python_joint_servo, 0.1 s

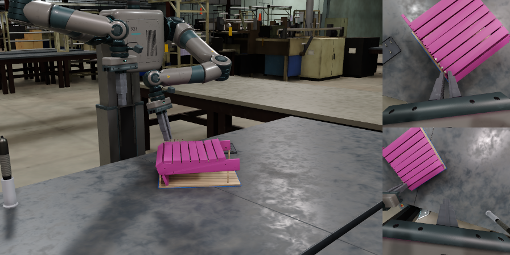R joints 116 64 -122 118 -84 77 40, 508 -381 312, 0 0 -100, 18 -98 0, 0. L joints 67 -3 -99 102 53 -97 129, 455 -129 117, 26 8 -96, 37 -93 2, 12. Torso joints 811. Base. Camera 1766 -1172 582, -72 65 -24, 67 74 -1
right.servo_j([2.025, 1.117, -2.133, 2.066, -1.471, 1.348, 0.701])
right.gripper.move(0.000)
left.servo_j([1.163, -0.061, -1.727, 1.781, 0.918, -1.693, 2.248])
left.gripper.move(0.012)
torso.move(0.811)
base.move(0.000, 0.000, 0.000)

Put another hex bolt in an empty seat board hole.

left.servo_j([1.183, -0.040, -1.694, 1.823, 0.951, -1.714, 2.253])
